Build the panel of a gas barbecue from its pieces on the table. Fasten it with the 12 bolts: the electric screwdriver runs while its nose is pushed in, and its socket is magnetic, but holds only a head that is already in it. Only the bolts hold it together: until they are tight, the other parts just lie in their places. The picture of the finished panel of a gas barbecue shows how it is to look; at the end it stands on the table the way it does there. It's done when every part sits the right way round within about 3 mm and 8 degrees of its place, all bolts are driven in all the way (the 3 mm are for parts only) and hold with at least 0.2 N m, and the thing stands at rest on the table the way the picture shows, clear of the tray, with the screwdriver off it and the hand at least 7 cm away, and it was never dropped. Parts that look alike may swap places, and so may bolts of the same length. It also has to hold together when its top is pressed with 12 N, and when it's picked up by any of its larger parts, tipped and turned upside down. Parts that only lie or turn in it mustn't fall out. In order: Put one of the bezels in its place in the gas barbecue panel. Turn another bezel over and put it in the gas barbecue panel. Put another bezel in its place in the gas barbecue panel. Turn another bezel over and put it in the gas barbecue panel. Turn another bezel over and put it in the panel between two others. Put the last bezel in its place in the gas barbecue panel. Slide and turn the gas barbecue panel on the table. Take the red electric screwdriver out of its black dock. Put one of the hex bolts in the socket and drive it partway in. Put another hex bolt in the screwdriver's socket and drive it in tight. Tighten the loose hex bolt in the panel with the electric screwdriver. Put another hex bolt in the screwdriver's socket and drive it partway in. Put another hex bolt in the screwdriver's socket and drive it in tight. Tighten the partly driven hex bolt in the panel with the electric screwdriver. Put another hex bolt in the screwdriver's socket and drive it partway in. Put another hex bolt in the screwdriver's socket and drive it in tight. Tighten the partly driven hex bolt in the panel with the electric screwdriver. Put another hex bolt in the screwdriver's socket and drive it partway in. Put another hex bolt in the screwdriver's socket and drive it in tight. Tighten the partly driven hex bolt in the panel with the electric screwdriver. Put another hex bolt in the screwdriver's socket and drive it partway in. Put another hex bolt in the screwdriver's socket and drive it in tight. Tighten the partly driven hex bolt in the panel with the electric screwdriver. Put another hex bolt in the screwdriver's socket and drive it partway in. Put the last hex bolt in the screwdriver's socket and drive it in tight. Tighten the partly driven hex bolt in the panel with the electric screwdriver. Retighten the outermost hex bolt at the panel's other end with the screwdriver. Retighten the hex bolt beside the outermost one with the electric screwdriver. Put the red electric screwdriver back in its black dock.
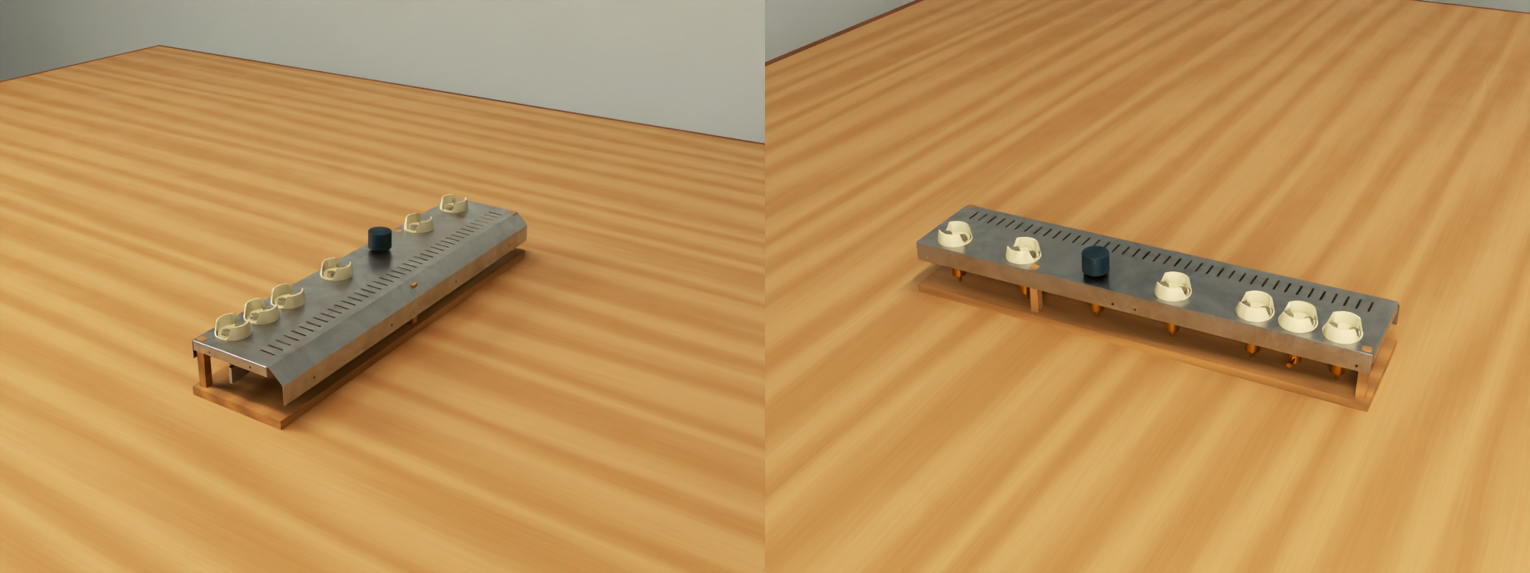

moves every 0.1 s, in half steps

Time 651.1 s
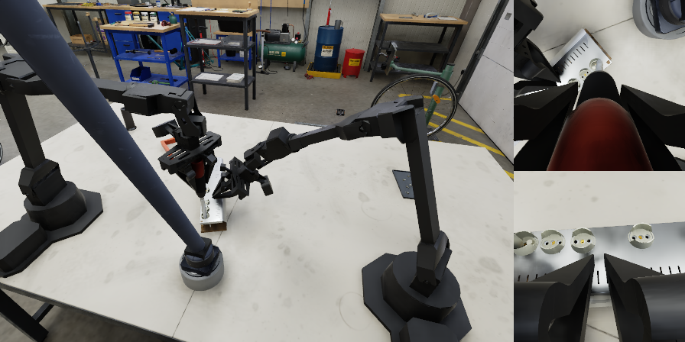C538 R471632391428569491490503599008 L467604370504600496435499424034

hold
hold
hold
hold
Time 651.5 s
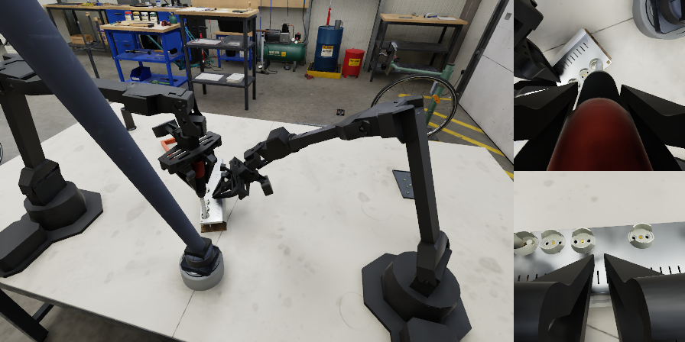C538 R471632391428569491490503599008 L467604370504600496435499424034

hold
hold
hold
hold
